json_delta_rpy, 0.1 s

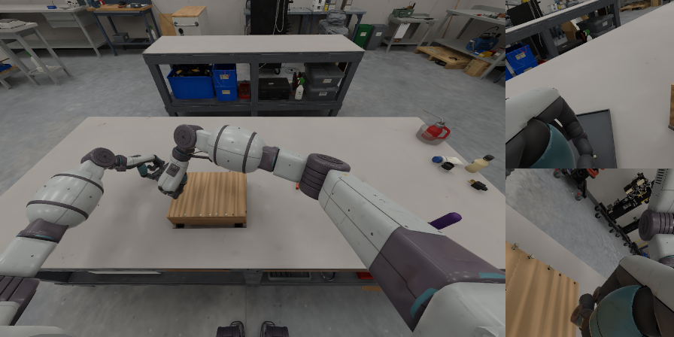R 544 321 131, 14 37 -92, -92 39 2, 0, tips 47 80 126, 30 52 79, 8 50 81. L 705 476 29, -5 -27 -96, -94 35 -4, 0, tips 24 -50 132, 28 -67 134, 9 -55 84. Base. Head 0 50. Camera 174 0 712, 64 0 -77, 0 -100 0

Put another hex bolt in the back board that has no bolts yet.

{"left": {"middle": {"middle_x": 0.0, "middle_y": 1.1, "middle_z": 1.0}}}
